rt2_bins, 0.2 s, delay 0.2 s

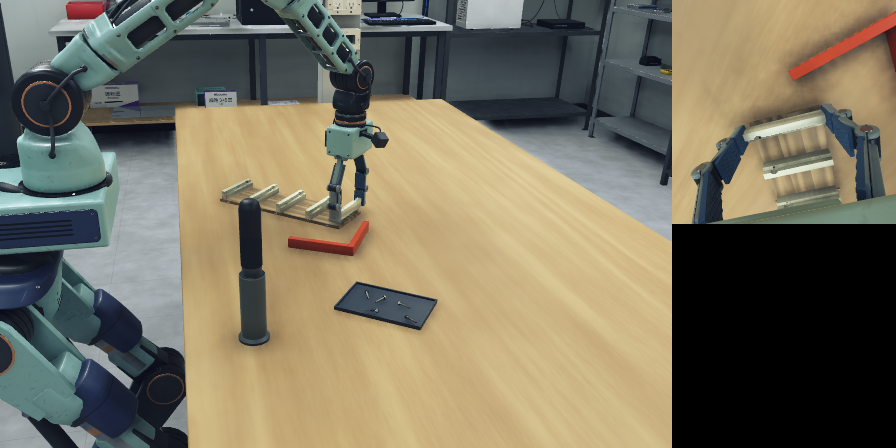R 561 147 792, 0 1 -100, -66 -75 0, 100. Base. Camera 230 -1149 1330, 21 89 -40, 97 -22 2

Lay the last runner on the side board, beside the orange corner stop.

0 128 127 126 128 128 128 85 128 128 128
